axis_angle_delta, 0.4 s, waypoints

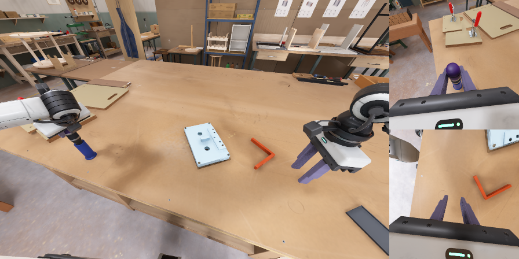R 406 -301 139, 0 0 -100, 100 0 0, 40. L 459 565 167, 25 68 -69, 94 -34 1, 34. Base. Camera 152 10 527, 73 10 -68, 13 -99 0

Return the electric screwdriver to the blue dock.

right position: 0.0 0.0 0.0
left position: 0.0 0.0 -0.3; rotation: -0.92 0.37 -0.16 0.1; gripper: 5.8
base: 0.0 0.0 0.0
